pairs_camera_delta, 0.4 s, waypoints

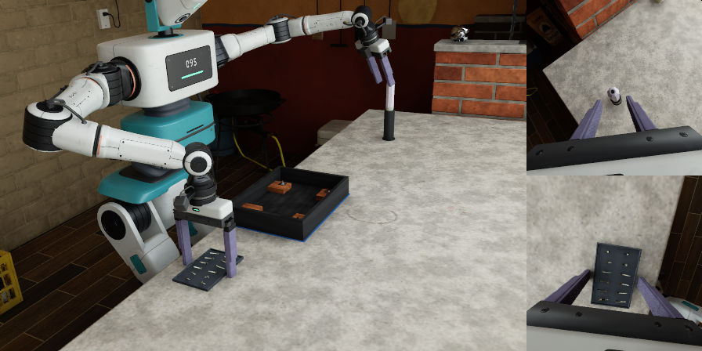R -124 204 1176, 6 92 38, -87 -14 47, 112. L 443 -345 1873, 42 74 53, 48 31 -82, 56. Base. Camera 637, -5 -93 -38

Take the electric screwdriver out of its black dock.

R: position x=+0 y=-16 z=-7 rotation rx=-0.1 ry=-1.2 rz=-0.5 | L: rotation rx=-0.1 ry=+0.0 rz=+0.0 | base forward=+0 left=+0 turn_left=+0.0
